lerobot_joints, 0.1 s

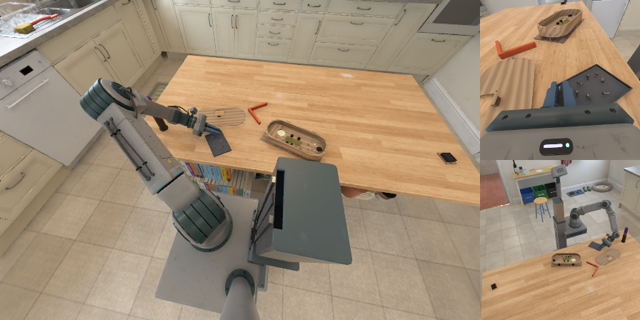R joints 33 60 -33 97 -31 64 -43, 153 -467 26, -89 -10 -44, -11 99 0, 11. Torso joints 431. Base. Head -80 58. Camera -65 82 667, 9 -52 -85, -99 -17 0
{"j1.pos": 33.4, "j2.pos": 59.9, "j3.pos": -32.8, "j4.pos": 97.0, "j5.pos": -30.8, "j6.pos": 64.5, "j7.pos": -42.9, "grip.pos": 10, "t1.pos": 430.5, "forward.pos": 0.0, "left.pos": 0.0, "turn_left.pos": 0.0, "pan.pos": -80.1, "tilt.pos": 58.1}

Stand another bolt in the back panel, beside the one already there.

{"j1.pos": 33.6, "j2.pos": 60.3, "j3.pos": -32.7, "j4.pos": 96.6, "j5.pos": -30.7, "j6.pos": 64.6, "j7.pos": -42.8, "grip.pos": 10, "t1.pos": 430.5, "forward.pos": -0.1, "left.pos": 0.0, "turn_left.pos": 0.0, "pan.pos": -79.9, "tilt.pos": 58.1}
